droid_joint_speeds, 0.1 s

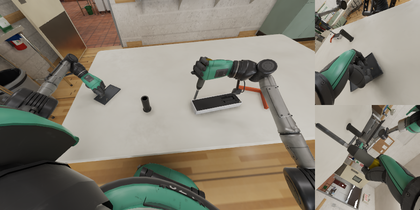R joints 46 22 -29 88 107 -64 -153, 572 28 221, 64 76 -10, -77 64 -6, 0, tips 36 65 102, 20 35 71, 5 35 70, -9 31 65, -22 30 62. L joints 45 57 -19 44 87 -110 -126, 416 532 20, 0 -4 -100, 20 98 -3, 4, tips 18 -33 106, 18 -61 108, 6 -43 75, -10 -40 66, -22 -39 60. Torso joints 219. Base. Head 20 46. Camera 141 28 498, 53 24 -81, 34 -94 -5

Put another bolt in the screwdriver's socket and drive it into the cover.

[-0.02, -0.01, 0.00, -0.02, 0.00, 0.00, -0.04, 1.00, 0.000, 0.000, 0.000, 0.000, 0.000, 0.000, 0.000, 0.000, 0.000, 0.001, 0.002, 0.010, 0.000, 0.000, 0.000, 0.00, 0.00, 0.00, 0.00, 0.00, 0.00, 0.00, 0.96, 0.000, 0.000, 0.000, 0.000, 0.000, 0.000, 0.000, 0.000, 0.000, 0.000, 0.000, 0.000, 0.000, 0.000, 0.000, 0.000, 0.000, 0.000, 0.00, 0.00, 0.00]
